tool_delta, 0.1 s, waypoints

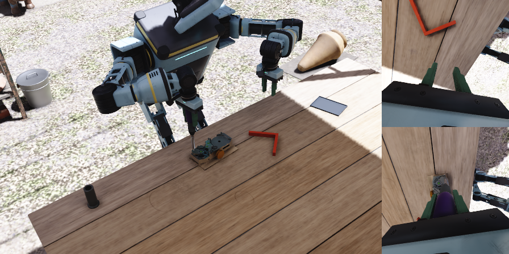R -89 1085 1418, 0 100 0, -70 0 72, 36. L 256 1106 1627, 0 100 0, -69 0 72, 39. Base. Camera 1288, -5 62 78, 100 8 0

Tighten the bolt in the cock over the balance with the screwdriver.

R499501504499499499490 L501501500500500500500 B500500500
